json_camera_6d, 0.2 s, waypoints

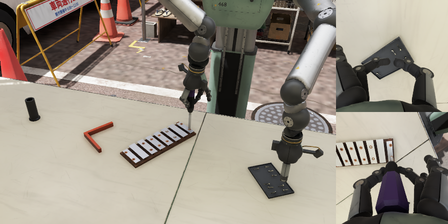R 92 -37 1236, -7 75 66, 76 -39 52, 21, tips 0 -20 144, 23 77 145, 0 19 145, -23 78 145. L 388 212 1051, 5 84 54, -40 51 -76, 6, tips 0 12 129, 23 -102 129, 0 -11 131, -23 -101 131. Base. Camera 808, 1 -83 -56
{"right": {"position": [0.092, -0.037, 1.236], "rotation": [-0.645, -0.540, 0.541, 0.761, -0.386, 0.521], "gripper": 0.021, "thumb": [0.000, -0.020, 0.144], "index": [0.023, 0.077, 0.145], "middle": [0.000, 0.019, 0.145], "ring": [-0.023, 0.078, 0.145]}, "left": {"position": [0.388, 0.212, 1.051], "rotation": [0.915, 0.179, -0.362, -0.401, 0.510, -0.761], "gripper": 0.006, "thumb": [0.000, 0.012, 0.129], "index": [0.023, -0.102, 0.129], "middle": [0.000, -0.011, 0.131], "ring": [-0.023, -0.101, 0.131]}, "base": [0.000, 0.000, 0.000]}

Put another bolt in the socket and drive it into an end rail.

{"right": {"position": [0.092, -0.034, 1.239], "rotation": [-0.645, -0.541, 0.540, 0.761, -0.386, 0.521], "gripper": 0.006, "thumb": [0.000, 0.003, 0.133], "index": [0.023, 0.077, 0.145], "middle": [0.000, -0.015, 0.128], "ring": [-0.023, 0.078, 0.145]}, "left": {"position": [0.389, 0.212, 1.051], "rotation": [0.915, 0.179, -0.362, -0.401, 0.510, -0.761], "gripper": 0.006, "thumb": [0.000, 0.013, 0.129], "index": [0.023, -0.102, 0.129], "middle": [0.000, -0.011, 0.131], "ring": [-0.023, -0.103, 0.129]}, "base": [0.000, 0.000, 0.000]}
